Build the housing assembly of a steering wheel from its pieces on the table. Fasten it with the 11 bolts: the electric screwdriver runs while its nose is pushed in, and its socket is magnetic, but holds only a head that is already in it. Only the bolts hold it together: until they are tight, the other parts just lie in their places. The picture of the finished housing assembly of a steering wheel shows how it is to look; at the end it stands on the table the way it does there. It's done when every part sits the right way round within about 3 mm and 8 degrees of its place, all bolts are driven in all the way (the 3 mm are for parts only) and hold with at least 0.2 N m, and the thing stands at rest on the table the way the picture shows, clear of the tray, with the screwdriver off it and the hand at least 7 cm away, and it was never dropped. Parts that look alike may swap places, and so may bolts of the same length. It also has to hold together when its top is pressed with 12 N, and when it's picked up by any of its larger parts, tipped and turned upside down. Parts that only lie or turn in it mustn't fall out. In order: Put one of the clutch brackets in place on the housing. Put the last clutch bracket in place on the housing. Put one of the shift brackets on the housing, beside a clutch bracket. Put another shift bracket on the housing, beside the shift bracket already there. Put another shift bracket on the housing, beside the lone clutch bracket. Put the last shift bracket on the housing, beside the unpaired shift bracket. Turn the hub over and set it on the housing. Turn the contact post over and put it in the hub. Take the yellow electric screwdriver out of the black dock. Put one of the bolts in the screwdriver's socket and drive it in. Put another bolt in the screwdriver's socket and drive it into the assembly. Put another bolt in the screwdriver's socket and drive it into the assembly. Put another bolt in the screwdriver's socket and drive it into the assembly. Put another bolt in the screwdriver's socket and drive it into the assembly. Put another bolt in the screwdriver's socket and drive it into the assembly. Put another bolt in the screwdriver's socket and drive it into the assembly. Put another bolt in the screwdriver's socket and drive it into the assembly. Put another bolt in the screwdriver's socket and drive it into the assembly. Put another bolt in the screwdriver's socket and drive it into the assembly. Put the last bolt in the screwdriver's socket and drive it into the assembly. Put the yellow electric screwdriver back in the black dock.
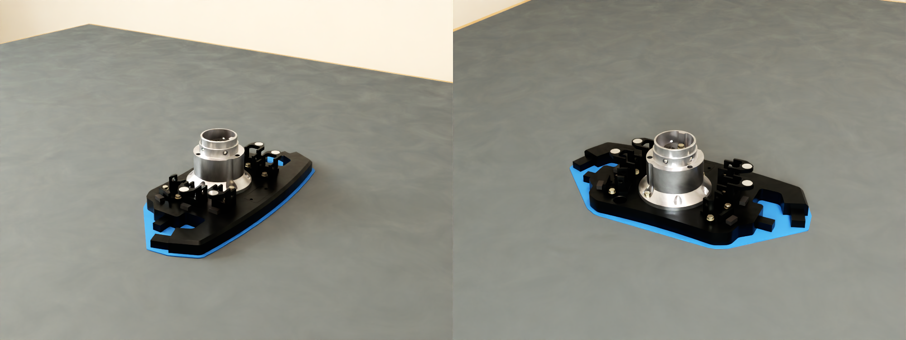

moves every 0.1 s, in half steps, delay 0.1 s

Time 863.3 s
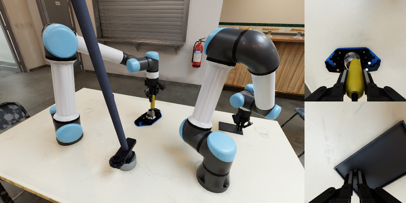C528 R644665464500600500443500582008 L501626489502600500437501422029

hold
hold
R500498500
R500484500
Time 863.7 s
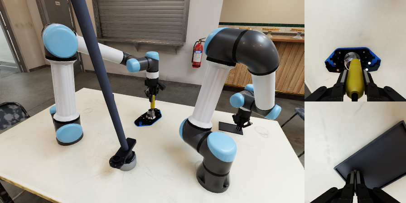C528 R644665464500600500443500582002 L501626489502600500437501422029

R497470500499500502500
R485458505496502507500
R467456511494504516500
R439462519491506526500
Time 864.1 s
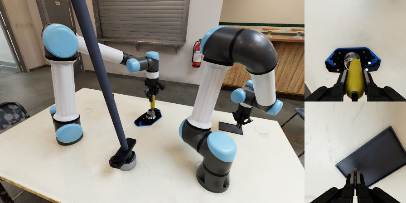C528 R640657465494600498444499583002 L501626489502600500437501422029

R420474526488506532500
R413482528488506535500
R411488526487508536500
R410492528486508538500
